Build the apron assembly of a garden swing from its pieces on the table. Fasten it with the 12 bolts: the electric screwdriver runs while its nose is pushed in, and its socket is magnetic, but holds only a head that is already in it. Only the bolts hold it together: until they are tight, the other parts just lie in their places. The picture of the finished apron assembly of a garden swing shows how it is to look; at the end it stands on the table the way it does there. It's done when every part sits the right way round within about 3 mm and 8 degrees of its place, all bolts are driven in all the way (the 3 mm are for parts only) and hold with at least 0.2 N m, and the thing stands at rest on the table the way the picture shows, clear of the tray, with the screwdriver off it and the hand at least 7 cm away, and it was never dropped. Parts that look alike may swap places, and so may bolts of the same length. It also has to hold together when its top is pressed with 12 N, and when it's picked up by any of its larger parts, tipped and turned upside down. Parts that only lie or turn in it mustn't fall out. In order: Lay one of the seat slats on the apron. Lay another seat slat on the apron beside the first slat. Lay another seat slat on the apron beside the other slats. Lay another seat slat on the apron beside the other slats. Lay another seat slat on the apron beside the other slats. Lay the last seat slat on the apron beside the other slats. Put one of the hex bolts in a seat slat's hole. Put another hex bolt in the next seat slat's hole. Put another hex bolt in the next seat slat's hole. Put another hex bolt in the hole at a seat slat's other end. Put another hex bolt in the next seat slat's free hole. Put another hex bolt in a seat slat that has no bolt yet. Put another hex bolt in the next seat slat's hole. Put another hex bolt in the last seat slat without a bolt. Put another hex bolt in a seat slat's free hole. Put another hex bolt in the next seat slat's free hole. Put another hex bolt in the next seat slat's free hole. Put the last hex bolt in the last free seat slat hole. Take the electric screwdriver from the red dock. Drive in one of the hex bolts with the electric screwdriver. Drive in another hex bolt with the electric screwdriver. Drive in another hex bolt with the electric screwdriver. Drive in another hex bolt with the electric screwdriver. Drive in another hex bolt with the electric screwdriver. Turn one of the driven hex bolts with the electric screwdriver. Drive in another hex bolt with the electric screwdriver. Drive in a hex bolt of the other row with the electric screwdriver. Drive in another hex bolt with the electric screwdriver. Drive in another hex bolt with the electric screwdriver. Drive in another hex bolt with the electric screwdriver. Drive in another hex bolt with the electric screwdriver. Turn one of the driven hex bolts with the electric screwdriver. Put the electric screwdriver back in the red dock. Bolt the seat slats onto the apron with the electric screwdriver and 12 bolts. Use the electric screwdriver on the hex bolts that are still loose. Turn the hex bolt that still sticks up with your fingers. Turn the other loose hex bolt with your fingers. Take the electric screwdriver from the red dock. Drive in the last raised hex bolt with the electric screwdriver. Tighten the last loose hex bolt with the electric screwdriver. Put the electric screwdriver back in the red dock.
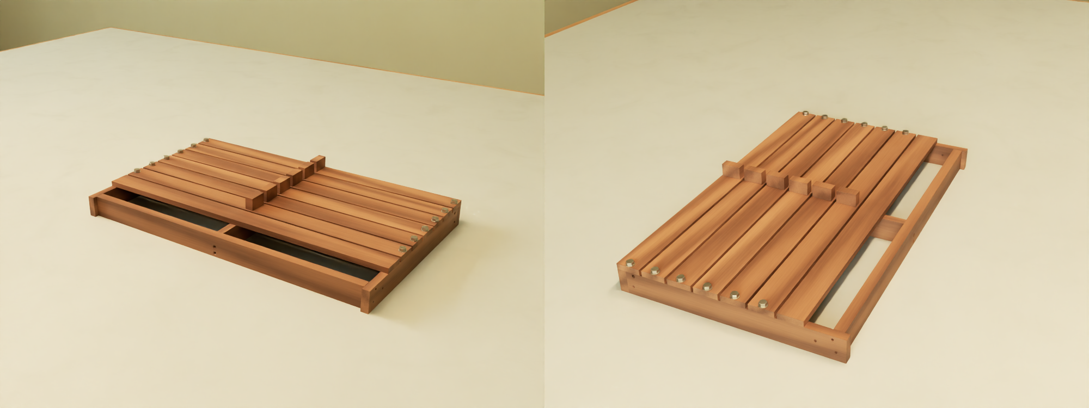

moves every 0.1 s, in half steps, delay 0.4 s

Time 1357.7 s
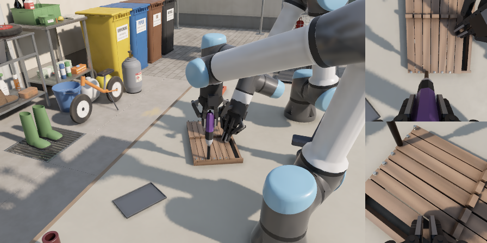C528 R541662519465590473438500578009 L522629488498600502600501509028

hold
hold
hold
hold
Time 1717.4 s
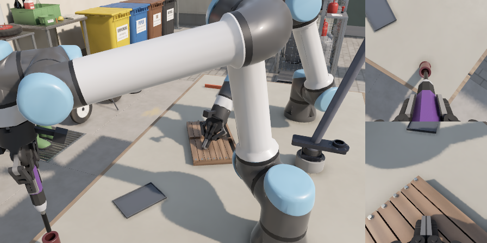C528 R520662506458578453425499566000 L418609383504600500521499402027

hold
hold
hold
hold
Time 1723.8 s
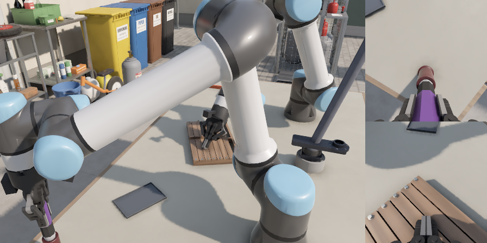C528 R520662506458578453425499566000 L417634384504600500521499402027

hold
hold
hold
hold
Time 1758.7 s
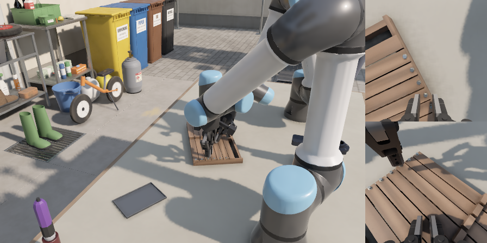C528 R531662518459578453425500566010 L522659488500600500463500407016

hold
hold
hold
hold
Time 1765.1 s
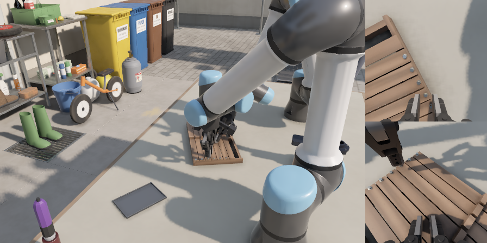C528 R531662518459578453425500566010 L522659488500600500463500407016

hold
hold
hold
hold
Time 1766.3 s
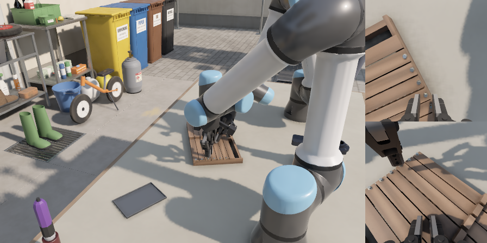C528 R531662518459578453425500566010 L522659488500600500463500407016

hold
hold
hold
hold
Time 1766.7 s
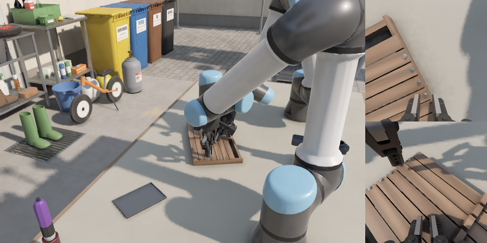C528 R531662518459578453425500566010 L522659488500600500463500407016

hold
hold
hold
hold
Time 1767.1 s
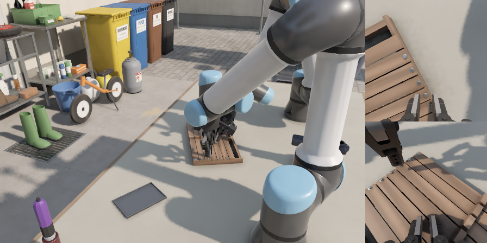C528 R531662518459578453425500566010 L522659488500600500463500407016

hold
hold
hold
hold
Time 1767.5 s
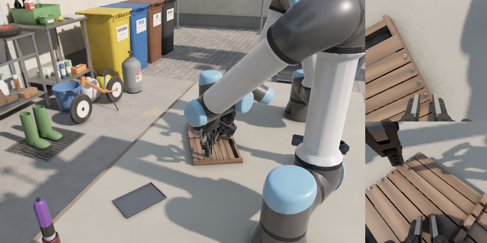C528 R531662518459578453425500566010 L522659488500600500463500407016

hold
hold
hold
hold
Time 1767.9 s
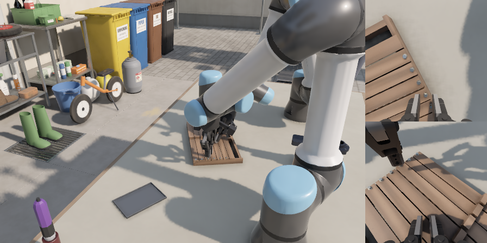C528 R531662518459578453425500566010 L522659488500600500463500407016

hold
hold
hold
hold
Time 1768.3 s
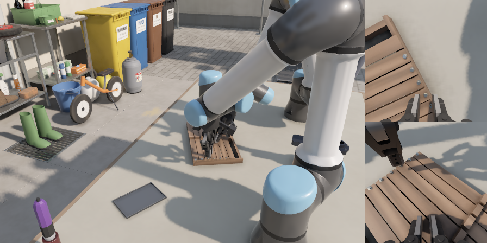C528 R531662518459578453425500566010 L522659488500600500463500407016

hold
hold
hold
hold
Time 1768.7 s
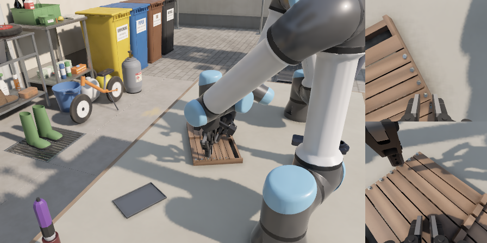C528 R531662518459578453425500566010 L522659488500600500463500407016

hold
hold
hold
hold
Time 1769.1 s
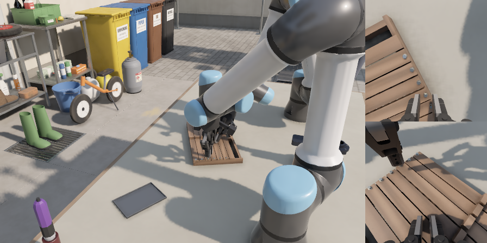C528 R531662518459578453425500566010 L522659488500600500463500407016

hold
hold
hold
hold
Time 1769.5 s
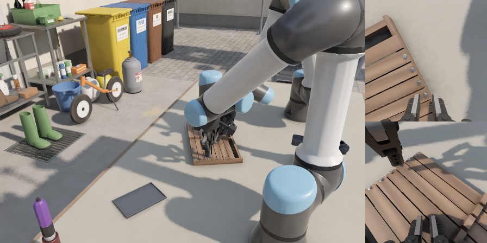C528 R531662518459578453425500566010 L522659488500600500463500407016

hold
hold
hold
hold
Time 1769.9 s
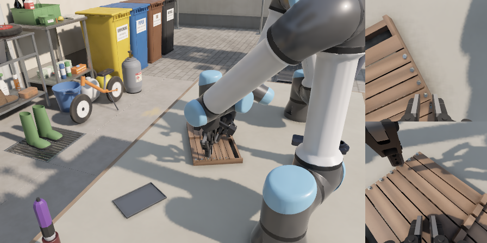C528 R531662518459578453425500566010 L522659488500600500463500407016

hold
hold
hold
hold
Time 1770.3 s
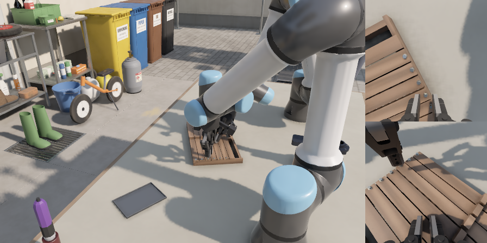C528 R531662518459578453425500566010 L522659488500600500463500407016

hold
hold
hold
hold
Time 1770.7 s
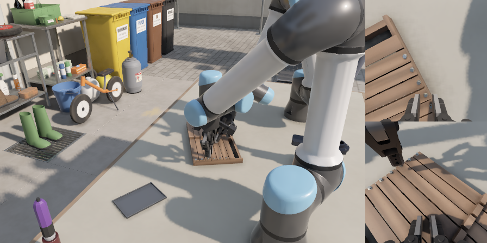C528 R531662518459578453425500566010 L522659488500600500463500407016

hold
hold
hold
hold
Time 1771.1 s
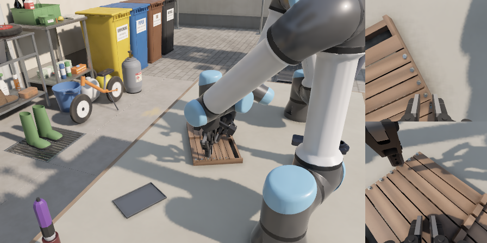C528 R531662518459578453425500566010 L522659488500600500463500407016

hold
hold
hold
hold
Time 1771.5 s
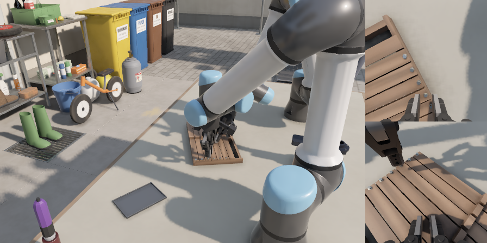C528 R531662518459578453425500566010 L522659488500600500463500407016

hold
hold
hold
hold
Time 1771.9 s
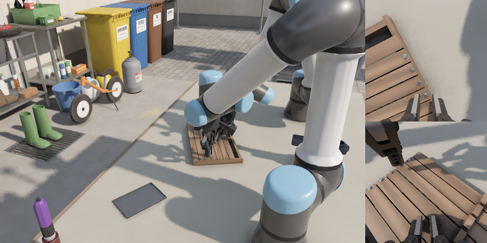C528 R531662518459578453425500566010 L522659488500600500463500407016

hold
hold
hold
hold
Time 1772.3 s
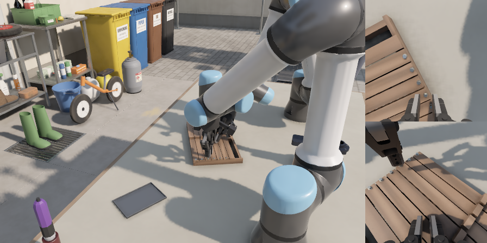C528 R531662518459578453425500566010 L522659488500600500463500407016

hold
hold
hold
hold
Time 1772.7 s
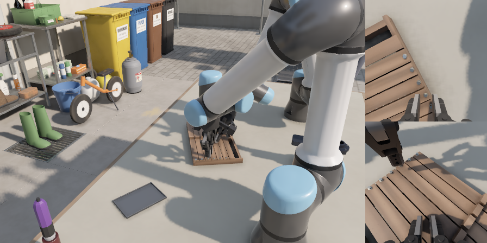C528 R531662518459578453425500566010 L522659488500600500463500407016

hold
hold
hold
hold
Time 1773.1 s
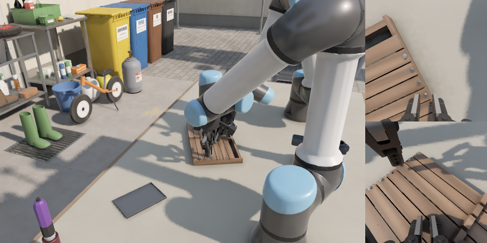C528 R531662518459578453425500566010 L522659488500600500463500407016

hold
hold
hold
hold
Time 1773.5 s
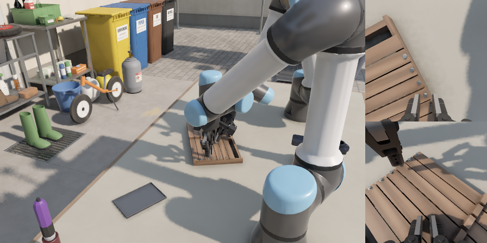C528 R531662518459578453425500566010 L522659488500600500463500407016

hold
hold
hold
hold
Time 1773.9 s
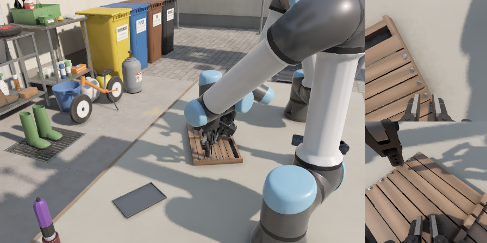C528 R531662518459578453425500566010 L522659488500600500463500407016

hold
hold
hold
hold
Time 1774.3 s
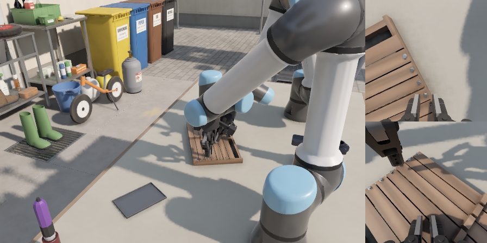C528 R531662518459578453425500566010 L522659488500600500463500407016

hold
hold
hold
hold
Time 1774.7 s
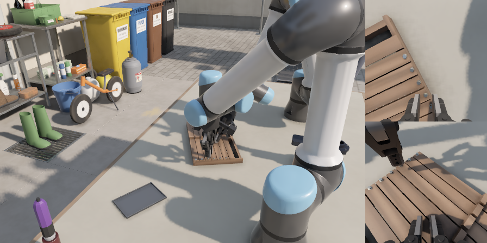C528 R531662518459578453425500566010 L522659488500600500463500407016

hold
hold
hold
hold
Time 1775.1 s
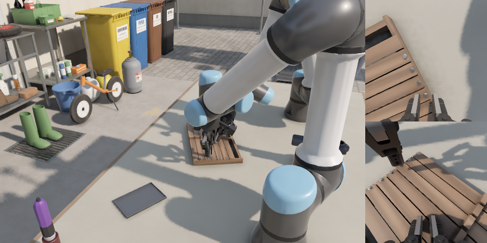C528 R531662518459578453425500566010 L522659488500600500463500407016

hold
hold
hold
hold
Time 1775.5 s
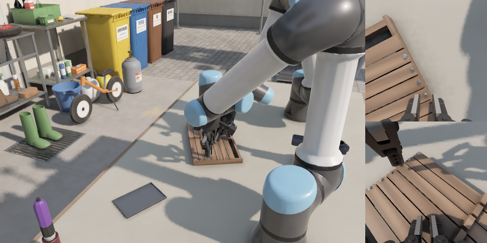C528 R531662518459578453425500566010 L522659488500600500463500407016

hold
hold
hold
hold
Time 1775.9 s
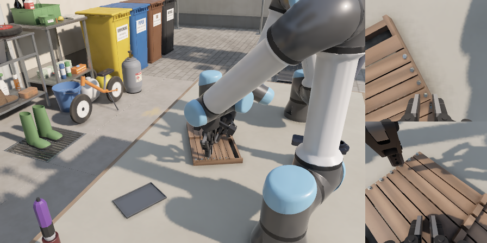C528 R531662518459578453425500566010 L522659488500600500463500407016

hold
hold
hold
hold
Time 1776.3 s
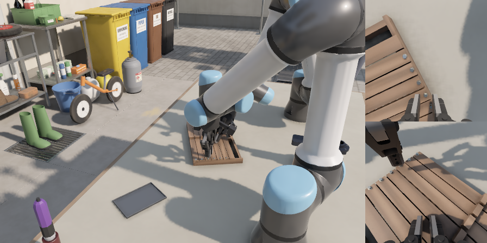C528 R531662518459578453425500566010 L522659488500600500463500407016

hold
hold
hold
hold
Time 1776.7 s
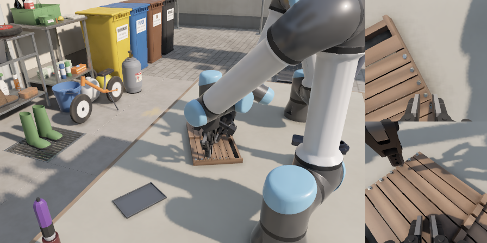C528 R531662518459578453425500566010 L522659488500600500463500407016

hold
hold
hold
hold
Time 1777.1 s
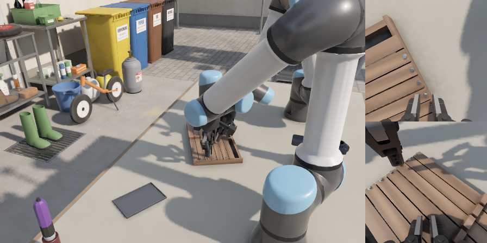C528 R531662518459578453425500566010 L522659488500600500463500407016

hold
hold
hold
hold
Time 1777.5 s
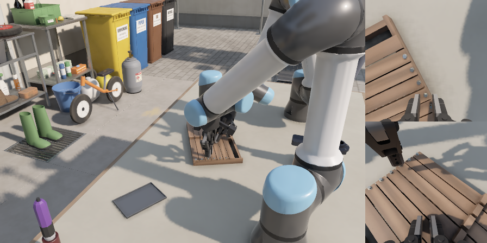C528 R531662518459578453425500566010 L522659488500600500463500407016

hold
hold
hold
hold
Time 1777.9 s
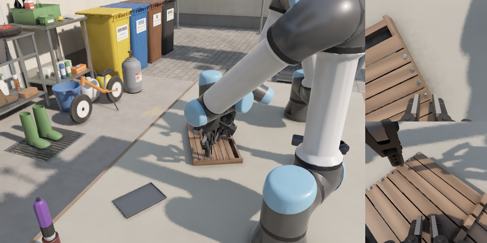C528 R531662518459578453425500566010 L522659488500600500463500407016

hold
hold
hold
hold
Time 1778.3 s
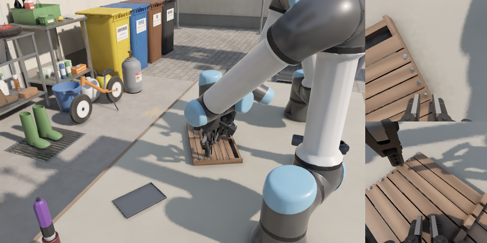C528 R531662518459578453425500566010 L522659488500600500463500407016

hold
hold
hold
hold
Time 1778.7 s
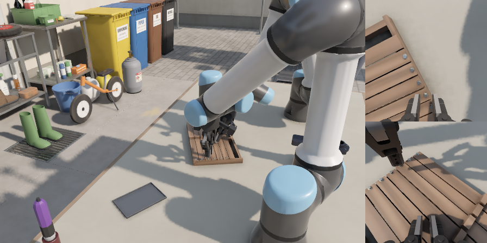C528 R531662518459578453425500566010 L522659488500600500463500407016

hold
hold
hold
hold
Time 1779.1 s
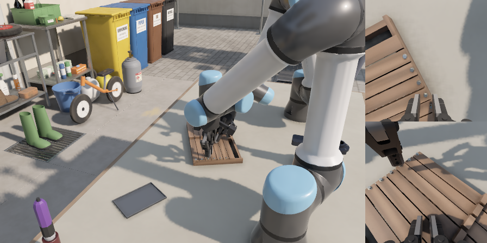C528 R531662518459578453425500566010 L522659488500600500463500407016

hold
hold
hold
hold
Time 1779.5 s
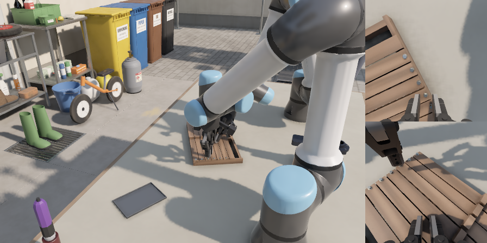C528 R531662518459578453425500566010 L522659488500600500463500407016

hold
hold
hold
hold
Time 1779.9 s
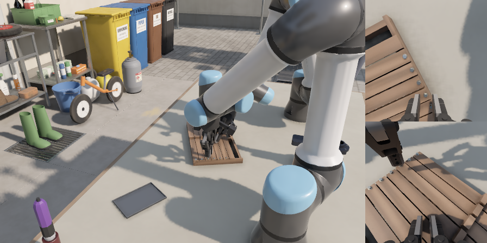C528 R531662518459578453425500566010 L522659488500600500463500407016

hold
hold
hold
hold
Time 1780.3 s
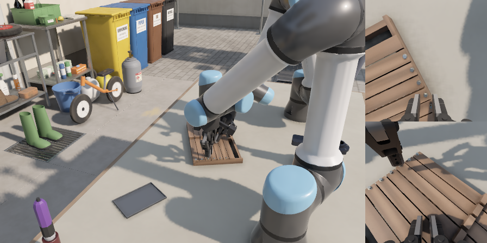C528 R531662518459578453425500566010 L522659488500600500463500407016

hold
hold
hold
hold
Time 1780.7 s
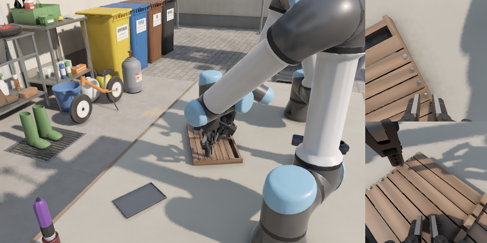C528 R531662518459578453425500566010 L522659488500600500463500407016

hold
hold
hold
hold
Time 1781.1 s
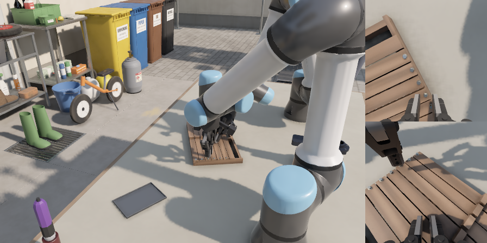C528 R531662518459578453425500566010 L522659488500600500463500407016

hold
hold
hold
L500502500500508500495
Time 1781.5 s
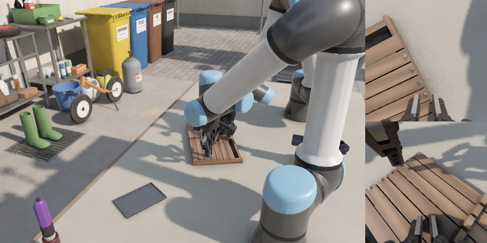C528 R531662518459578453425500566010 L522659488500600500463500407016

L500506500500522500500
L500510500500530500500
L500510500500530500500
L500510500500526500500
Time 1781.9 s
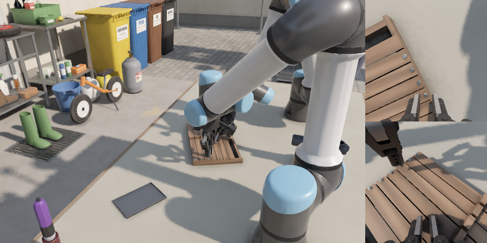C528 R531662518459578453425500566010 L522659488500600500461500408015

L498508501500524500500
L498506501500522500500
L498506501500522500500
L500506500500518500500
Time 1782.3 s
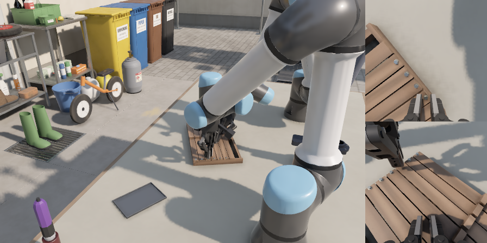C528 R531662518459578453425500566010 L522661488500600500442500418011

L500504500
hold
hold
hold
